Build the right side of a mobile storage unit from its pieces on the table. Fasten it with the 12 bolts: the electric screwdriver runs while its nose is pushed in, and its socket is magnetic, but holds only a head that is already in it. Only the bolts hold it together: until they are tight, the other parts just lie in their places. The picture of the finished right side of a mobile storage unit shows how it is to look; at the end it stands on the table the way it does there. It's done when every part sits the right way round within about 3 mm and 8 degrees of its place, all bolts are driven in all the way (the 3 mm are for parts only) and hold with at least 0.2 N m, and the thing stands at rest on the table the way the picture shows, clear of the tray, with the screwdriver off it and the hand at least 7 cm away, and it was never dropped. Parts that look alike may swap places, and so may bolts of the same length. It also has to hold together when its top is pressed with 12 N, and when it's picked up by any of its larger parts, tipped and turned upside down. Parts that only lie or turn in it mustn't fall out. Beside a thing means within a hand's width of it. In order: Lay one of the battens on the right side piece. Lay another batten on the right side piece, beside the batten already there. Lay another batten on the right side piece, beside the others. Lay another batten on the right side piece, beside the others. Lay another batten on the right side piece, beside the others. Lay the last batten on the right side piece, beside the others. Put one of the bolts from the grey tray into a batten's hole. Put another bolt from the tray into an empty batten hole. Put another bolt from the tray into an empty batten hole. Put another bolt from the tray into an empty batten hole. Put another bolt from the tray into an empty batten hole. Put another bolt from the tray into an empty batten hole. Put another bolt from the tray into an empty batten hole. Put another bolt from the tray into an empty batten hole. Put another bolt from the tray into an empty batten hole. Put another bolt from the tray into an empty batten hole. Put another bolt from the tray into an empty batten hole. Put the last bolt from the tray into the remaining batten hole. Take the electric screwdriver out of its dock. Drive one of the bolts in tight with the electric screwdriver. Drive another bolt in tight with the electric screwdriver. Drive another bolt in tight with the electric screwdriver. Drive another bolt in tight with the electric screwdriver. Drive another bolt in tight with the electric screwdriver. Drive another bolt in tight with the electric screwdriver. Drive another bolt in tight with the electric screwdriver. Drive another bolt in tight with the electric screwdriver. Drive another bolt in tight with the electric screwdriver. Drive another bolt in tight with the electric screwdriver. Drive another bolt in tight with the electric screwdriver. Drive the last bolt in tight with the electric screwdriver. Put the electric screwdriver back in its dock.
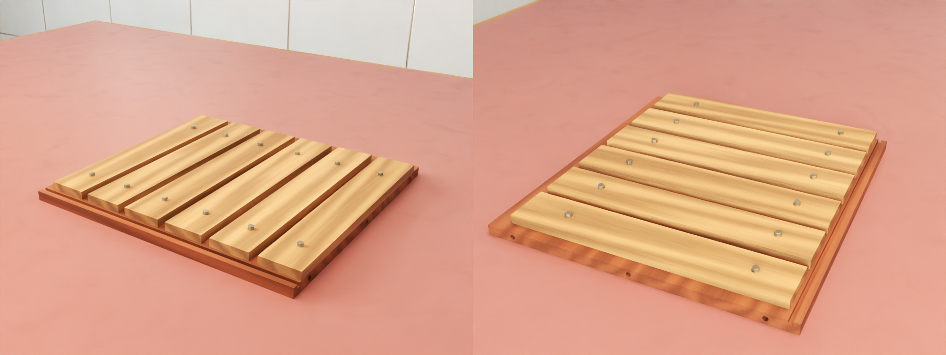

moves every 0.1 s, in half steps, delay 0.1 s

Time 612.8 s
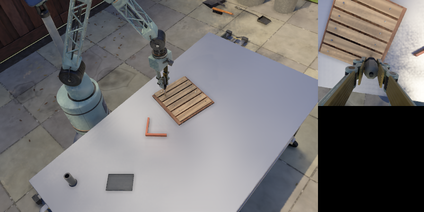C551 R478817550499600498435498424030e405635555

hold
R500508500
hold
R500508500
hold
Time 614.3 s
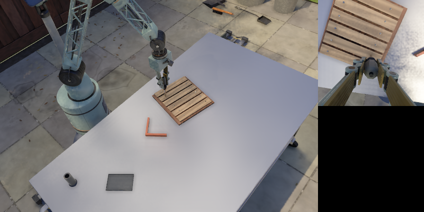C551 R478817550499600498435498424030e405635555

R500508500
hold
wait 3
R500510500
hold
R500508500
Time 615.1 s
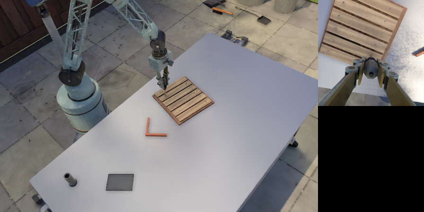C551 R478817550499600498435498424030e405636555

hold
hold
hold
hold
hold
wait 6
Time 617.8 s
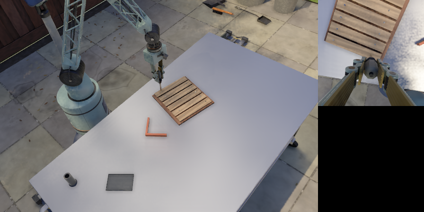C551 R470813560499600499435498424030e396632560

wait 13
R500502500
R501506502
R501508502
R500508500
R500508500
R500510500
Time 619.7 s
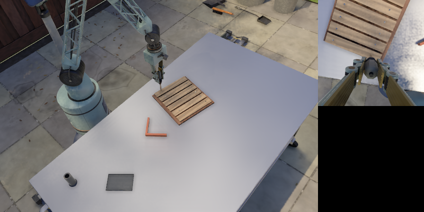C551 R471814560499600499435498424030e398632560

R500512500
hold
hold
R500506500
R500506500
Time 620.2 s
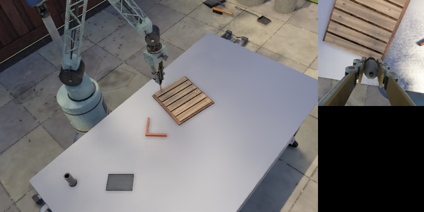C551 R471816560499600499435498424030e399633560

R500508500
hold
hold
R500506500
R500508500
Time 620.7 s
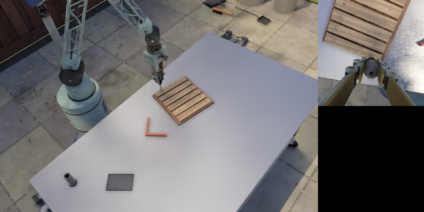C551 R471816560499600499435498424030e399633560

hold
hold
R500508500
hold
hold
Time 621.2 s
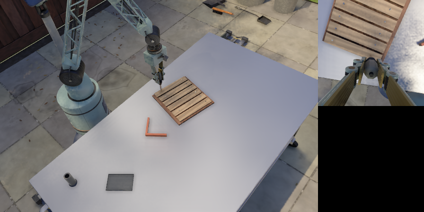C551 R471816560499600499435498424030e400633560

hold
R500508500
hold
hold
R500508500
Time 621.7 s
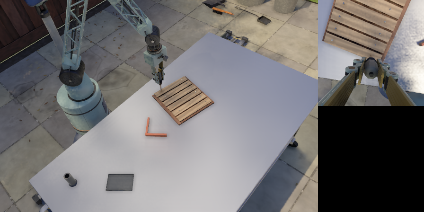C551 R471816560499600499435499424030e400633560

hold
R500508500
hold
R500508500
hold
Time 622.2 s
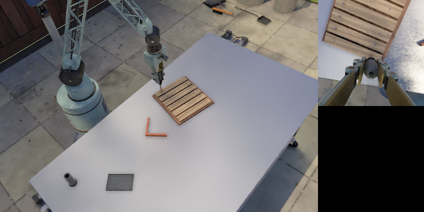C551 R471817560499600499435499424030e400633560

hold
R500508500
hold
R500508500
hold
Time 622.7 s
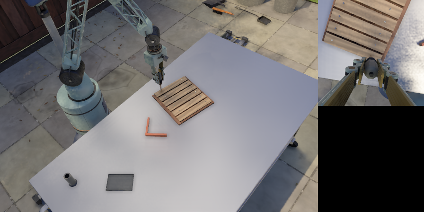C551 R471817560499600499435498424030e400633560

hold
R500508500
hold
hold
hold
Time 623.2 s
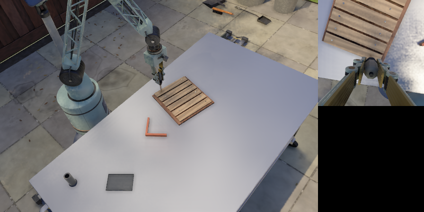C551 R471817560499600499435498424030e400633560

R498508501
hold
hold
R500508500
hold
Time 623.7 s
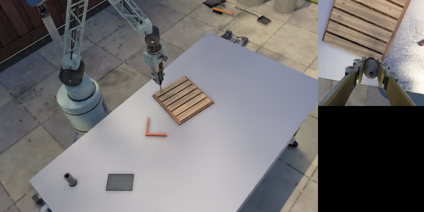C551 R470817560499600499435499424030e400633561

hold
hold
R500508500
hold
hold
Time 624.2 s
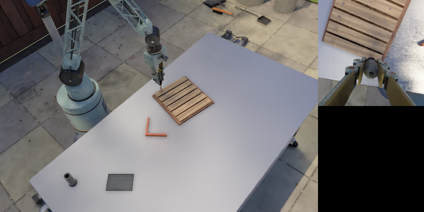C551 R471817560499600499435499424030e400633560

hold
hold
R500508500
hold
hold
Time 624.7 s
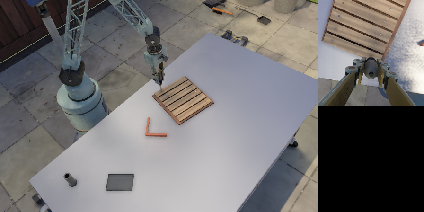C551 R471817560499600499435498424030e401633560

hold
hold
R500508500
hold
hold
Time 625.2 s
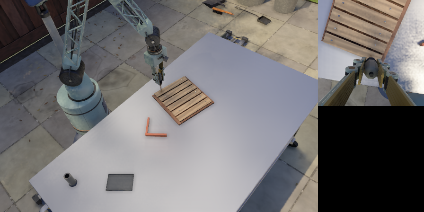C551 R471818560499600499435498424030e401633560

R498508501
hold
hold
hold
hold
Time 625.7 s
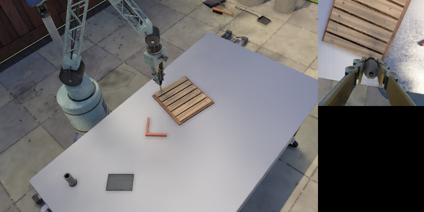C551 R471818560499600499435498424030e401633561

R500510500
hold
hold
hold
hold
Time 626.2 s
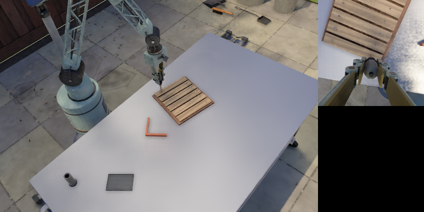C551 R471818560499600499435498424030e401633560

hold
hold
hold
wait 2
R500506500
R500498500
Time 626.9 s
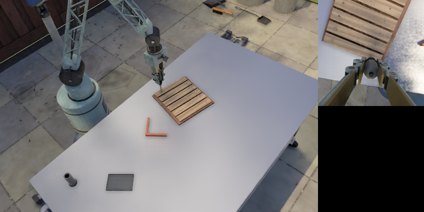C551 R471818560499600499435498424030e401633560

R500490500
R500484500
R505480505
R521470517
R542476532
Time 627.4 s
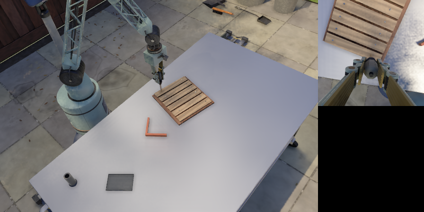C551 R471815561499600499435499424030e398632560

R566488548
R583500557
R589500562
R586498561
R578494555
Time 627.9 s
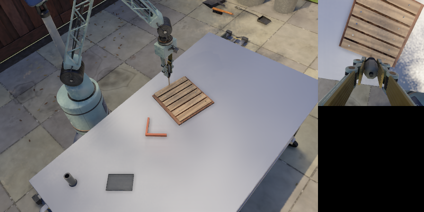C551 R488812572497600498435496424030e408637567

R568496547
R557500538
R546506530
R533512520
R517510510
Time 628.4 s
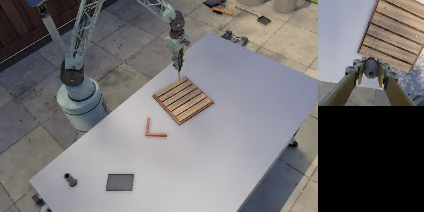C551 R505812584498600498435497424030e418643573

R507506502
hold
hold
R500498500
hold
